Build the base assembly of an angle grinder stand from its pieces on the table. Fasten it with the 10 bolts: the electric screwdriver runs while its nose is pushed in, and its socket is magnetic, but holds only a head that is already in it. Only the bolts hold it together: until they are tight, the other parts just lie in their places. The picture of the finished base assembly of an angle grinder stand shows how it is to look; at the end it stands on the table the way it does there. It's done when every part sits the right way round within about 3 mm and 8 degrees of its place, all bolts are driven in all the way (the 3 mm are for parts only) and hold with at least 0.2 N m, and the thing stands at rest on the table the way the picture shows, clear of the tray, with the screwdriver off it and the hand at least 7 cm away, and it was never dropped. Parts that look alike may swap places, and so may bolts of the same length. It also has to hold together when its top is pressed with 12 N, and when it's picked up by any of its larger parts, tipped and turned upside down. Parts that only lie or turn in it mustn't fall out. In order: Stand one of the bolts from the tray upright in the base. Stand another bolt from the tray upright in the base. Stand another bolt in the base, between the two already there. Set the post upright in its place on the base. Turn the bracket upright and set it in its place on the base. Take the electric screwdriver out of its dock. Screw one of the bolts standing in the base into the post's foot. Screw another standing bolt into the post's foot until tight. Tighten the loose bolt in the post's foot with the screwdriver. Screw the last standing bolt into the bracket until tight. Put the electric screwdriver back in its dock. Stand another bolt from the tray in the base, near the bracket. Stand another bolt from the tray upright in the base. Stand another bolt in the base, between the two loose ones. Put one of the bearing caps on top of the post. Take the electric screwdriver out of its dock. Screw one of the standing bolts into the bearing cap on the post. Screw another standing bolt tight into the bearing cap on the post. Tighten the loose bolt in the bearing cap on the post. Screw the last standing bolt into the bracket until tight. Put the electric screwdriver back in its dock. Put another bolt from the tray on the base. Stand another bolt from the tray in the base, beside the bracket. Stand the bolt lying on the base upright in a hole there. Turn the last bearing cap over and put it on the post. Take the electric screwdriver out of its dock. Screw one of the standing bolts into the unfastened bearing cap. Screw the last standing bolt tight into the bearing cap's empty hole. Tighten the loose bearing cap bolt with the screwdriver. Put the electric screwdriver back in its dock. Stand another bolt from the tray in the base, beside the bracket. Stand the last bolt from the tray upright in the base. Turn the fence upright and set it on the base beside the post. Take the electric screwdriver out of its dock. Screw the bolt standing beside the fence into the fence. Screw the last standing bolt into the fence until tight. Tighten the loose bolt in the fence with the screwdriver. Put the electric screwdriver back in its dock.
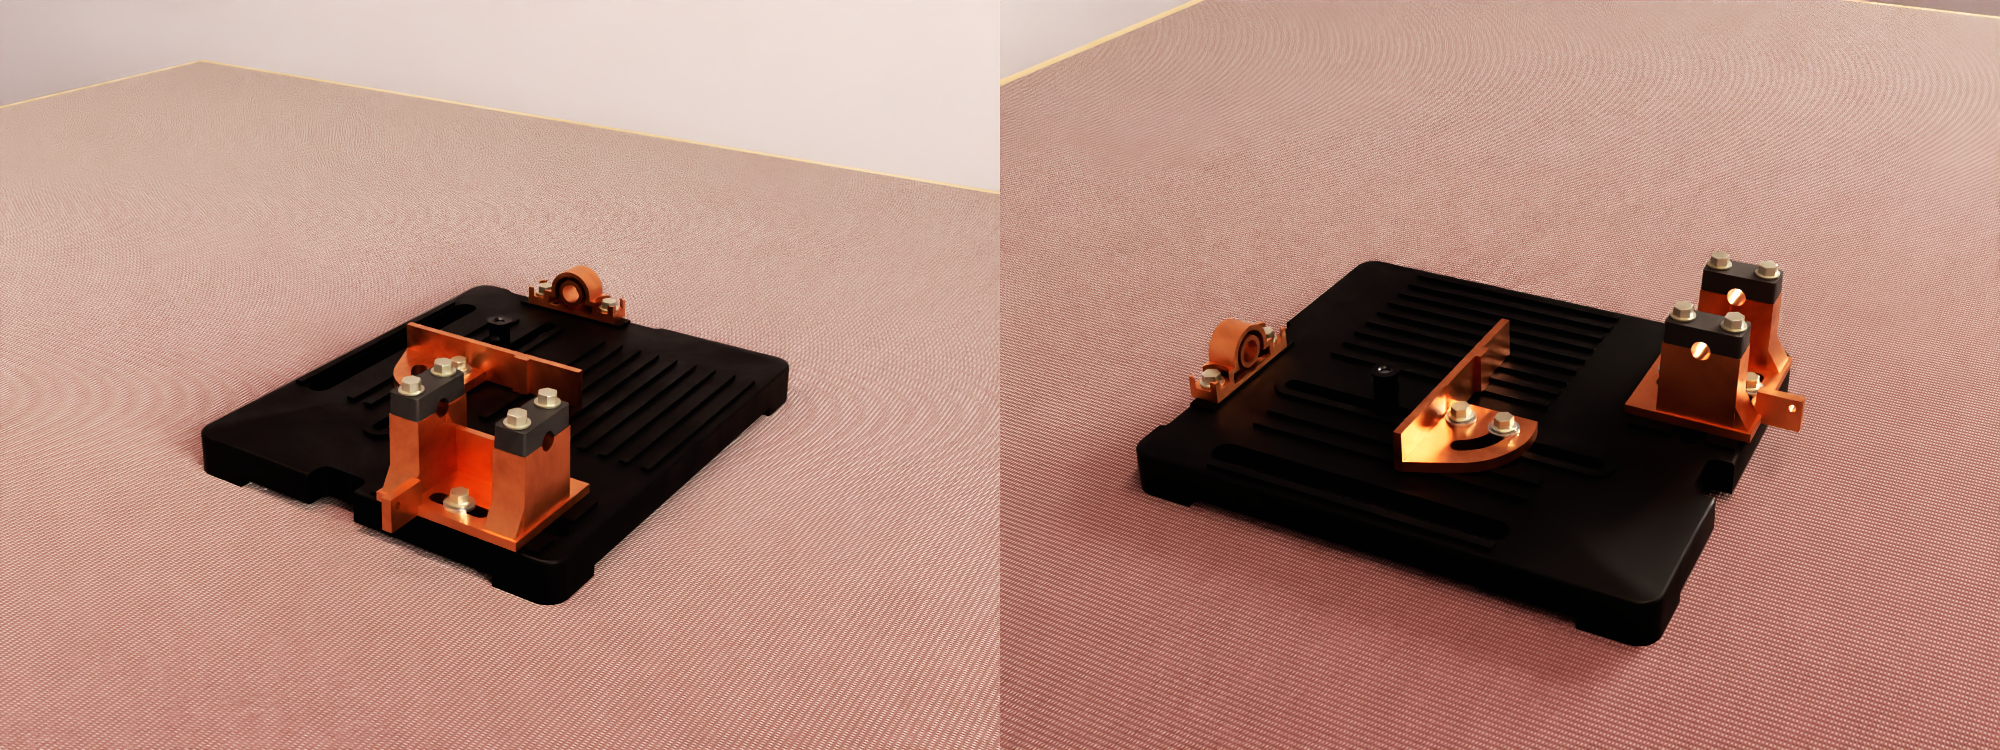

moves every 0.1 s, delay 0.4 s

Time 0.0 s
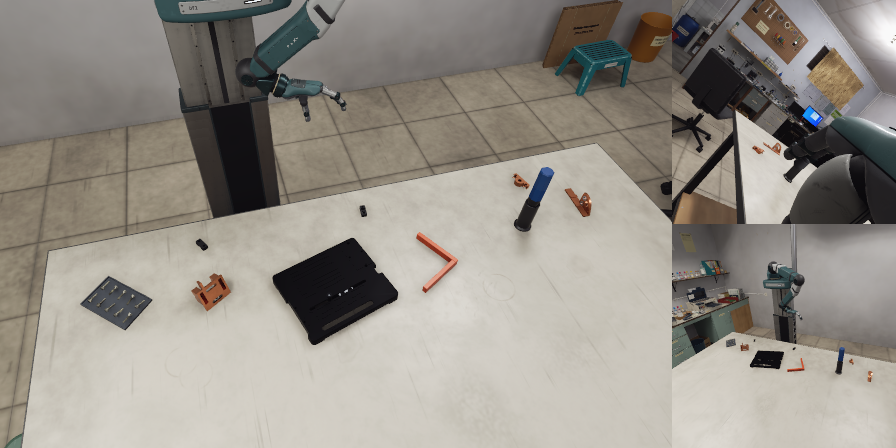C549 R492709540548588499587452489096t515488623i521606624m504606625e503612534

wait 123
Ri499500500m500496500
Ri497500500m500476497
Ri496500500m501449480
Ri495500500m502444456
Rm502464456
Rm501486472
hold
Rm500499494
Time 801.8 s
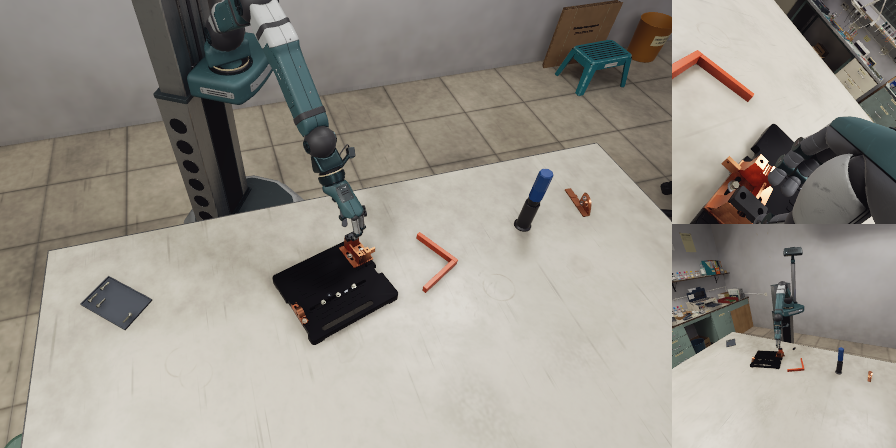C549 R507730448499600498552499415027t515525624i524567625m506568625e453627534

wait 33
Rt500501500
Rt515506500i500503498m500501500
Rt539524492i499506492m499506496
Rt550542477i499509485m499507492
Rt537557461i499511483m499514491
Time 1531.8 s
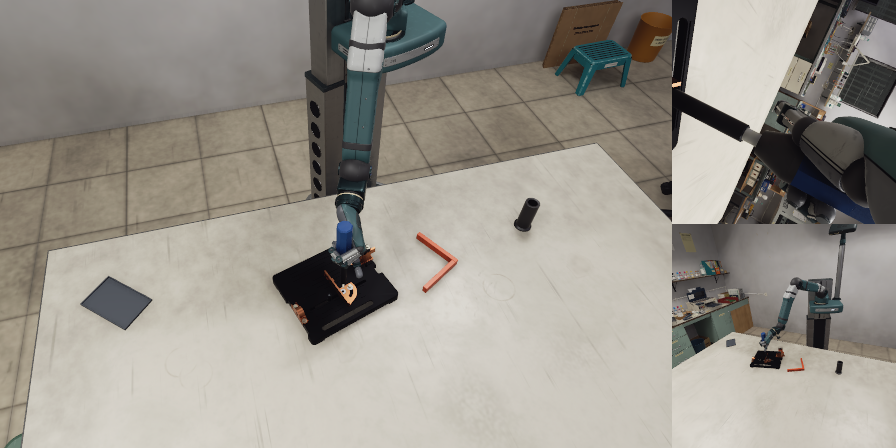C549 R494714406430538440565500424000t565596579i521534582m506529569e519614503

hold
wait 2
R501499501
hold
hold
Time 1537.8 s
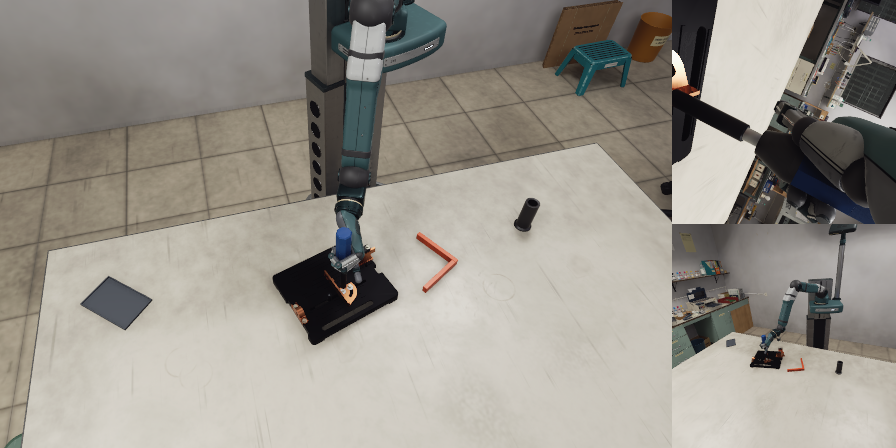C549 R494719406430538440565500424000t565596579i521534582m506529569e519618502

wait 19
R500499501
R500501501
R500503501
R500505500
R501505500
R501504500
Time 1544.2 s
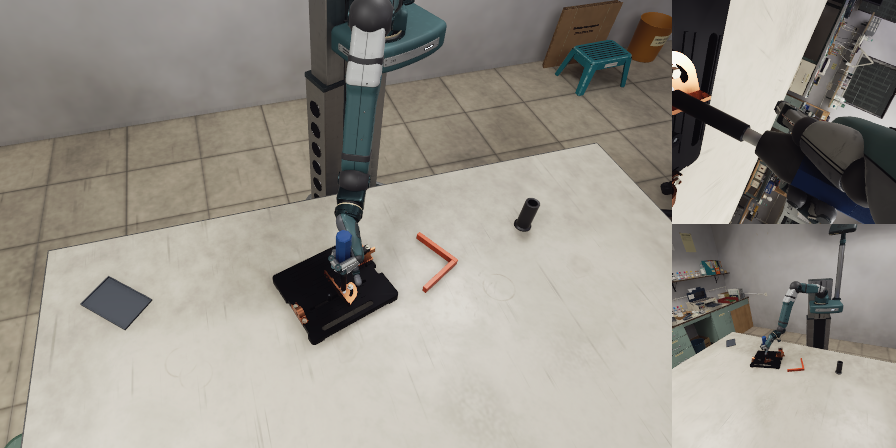C549 R494722406430539440565501424000t565596579i521533582m506529568e518621501

hold
hold
hold
hold
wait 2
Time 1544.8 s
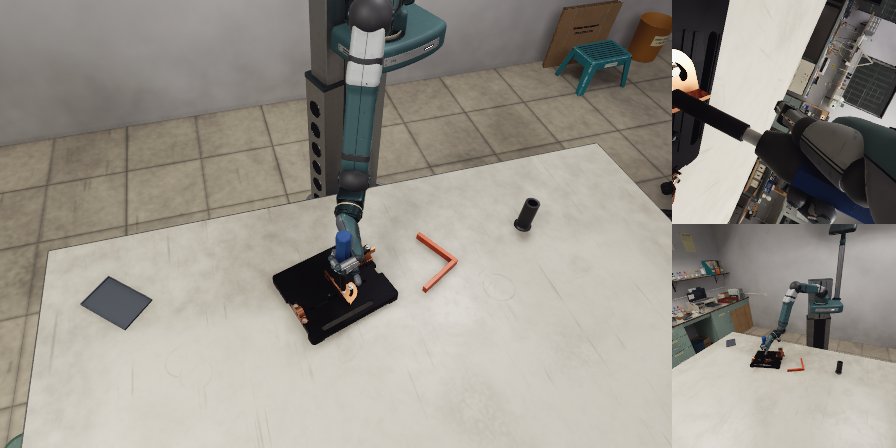C549 R494722406430538440565500424000t565596579i521533582m506529568e518621501

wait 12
R500499500
hold
hold
hold
R500500500
hold
R500500500
R500500501
hold
R501500501
R501500500
R501501500
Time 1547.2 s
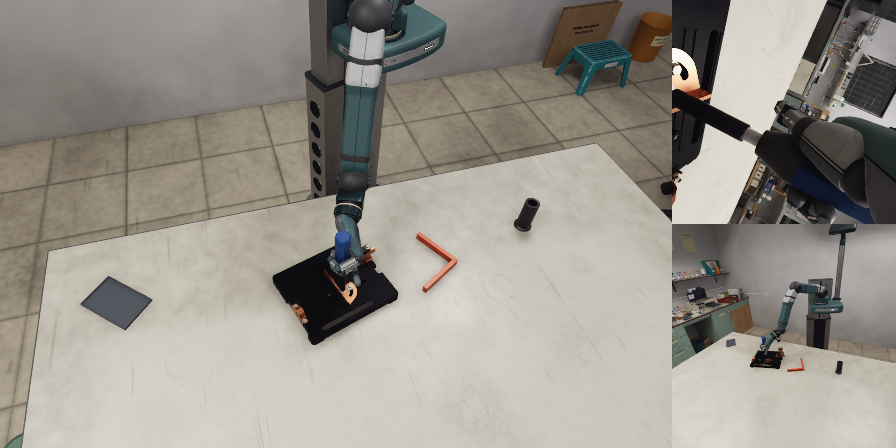C549 R493722406430538440565500424000t565596579i521533582m506529568e518621501

R500501500
hold
R500501500500500500500
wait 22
R499503500
R499504500
R499505500
hold
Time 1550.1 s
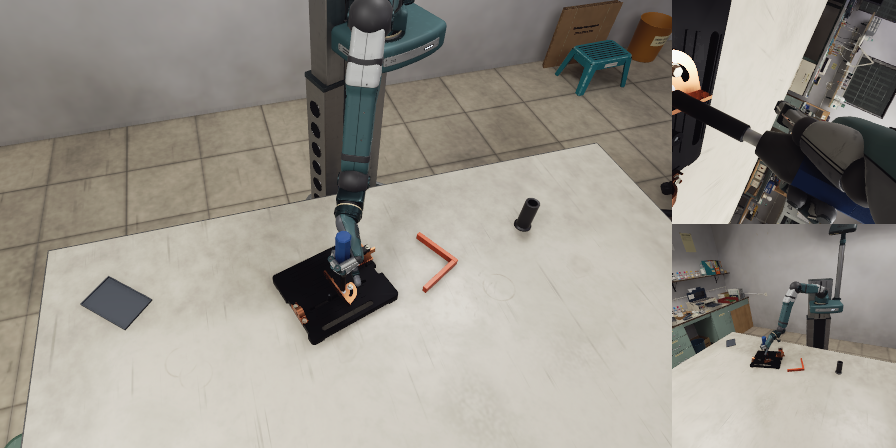C549 R494722406430539440565501424000t565596579i521533582m506529568e518621501

hold
R499503500i501500489
hold
R499504500
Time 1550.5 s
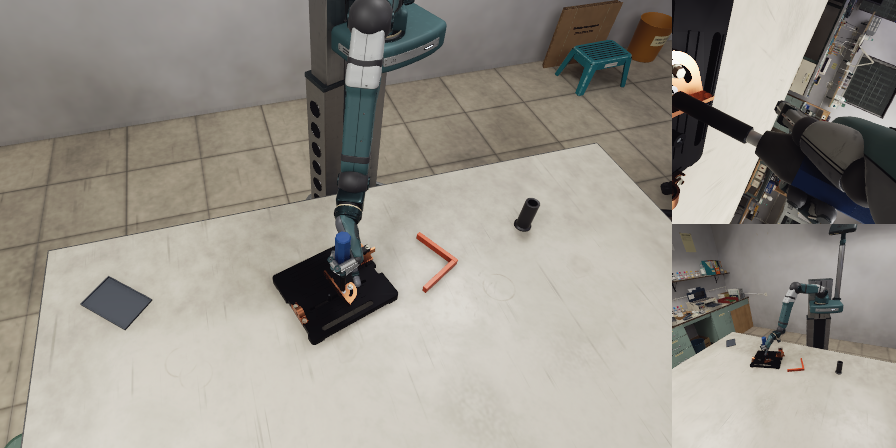C549 R494723406430539440565501424000t564596579i521533582m506529568e518622501

hold
hold
hold
R499503500
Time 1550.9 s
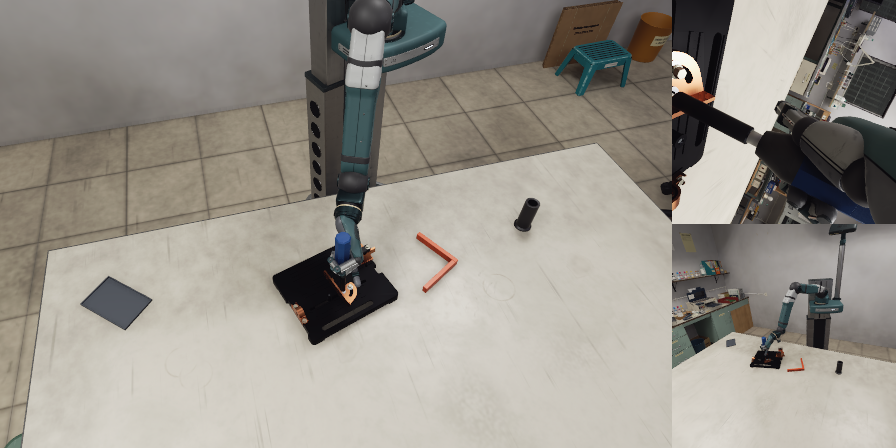C549 R494723406430539440565501424000t564596579i521533581m506529568e518622501

hold
R499503500
hold
R499503500
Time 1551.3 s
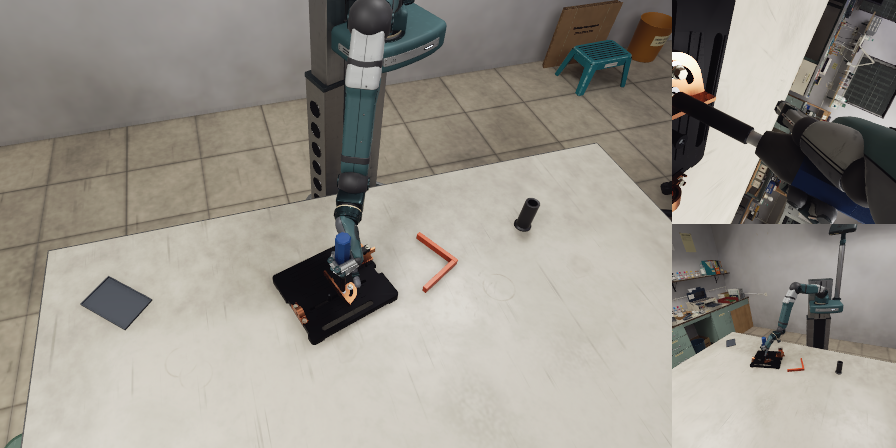C549 R494724406430539440565501424000t564596579i521533581m506529568e518622501

R499504500
hold
hold
hold
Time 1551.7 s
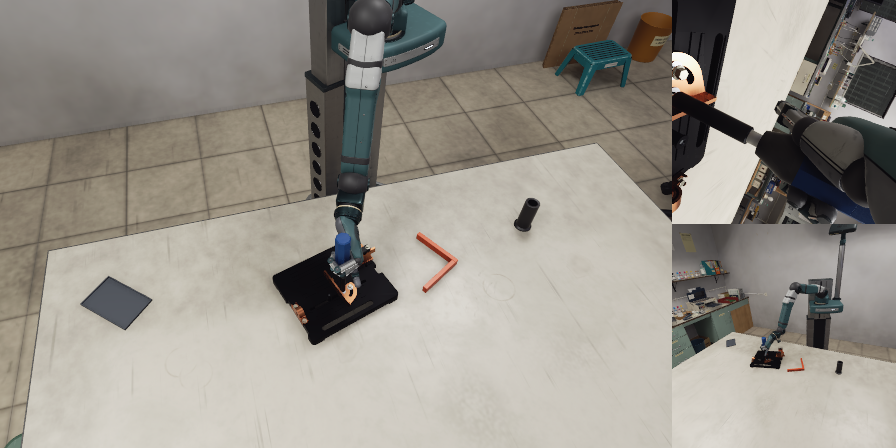C549 R494724406430539440565501424000t564596579i521533581m506529568e518622501

hold
R499504500
hold
R499504501
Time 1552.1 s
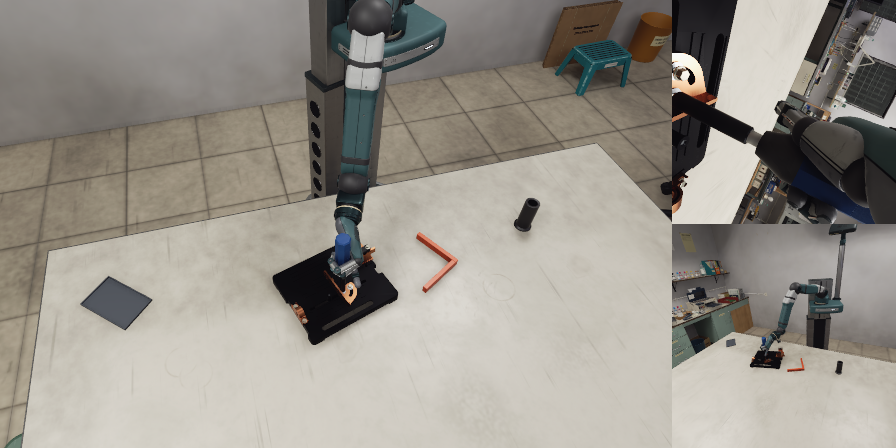C549 R494724406430539440565501424000t564596579i521533581m506529568e518623501

hold
hold
hold
R499504500
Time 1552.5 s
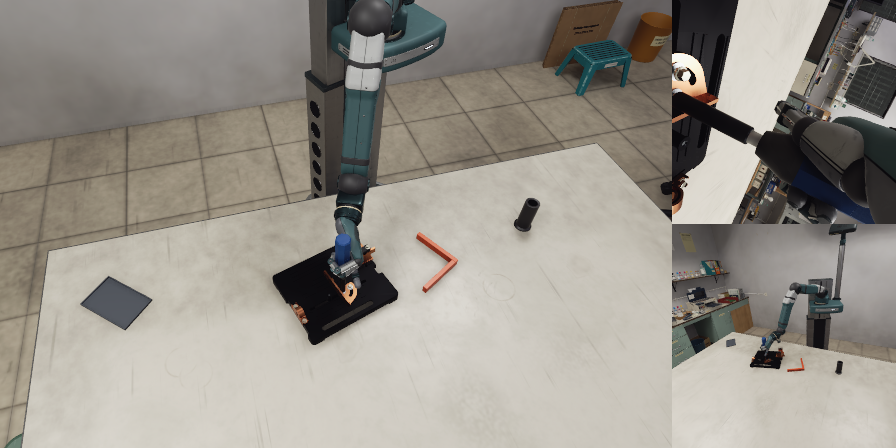C549 R494724406430539440565501424000t564596579i521533581m506529568e518623500

hold
hold
hold
hold
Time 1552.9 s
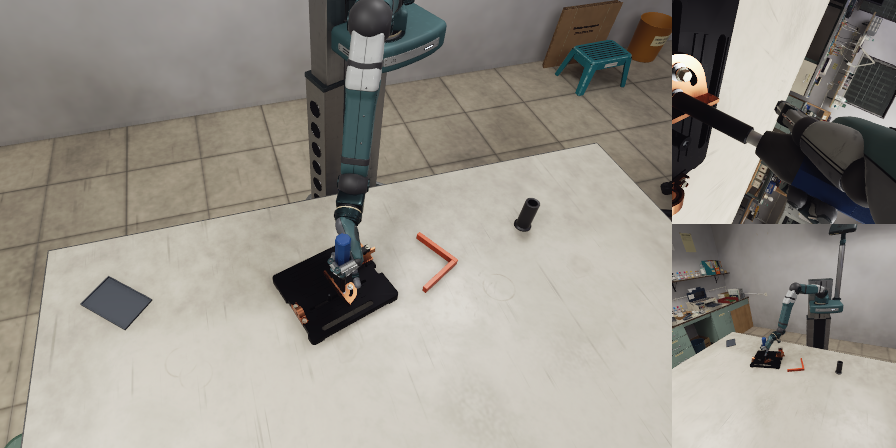C549 R494725406430539440565501424000t564596579i521533581m506529568e518623500

R498504501
Rm500504489
R498504501
hold
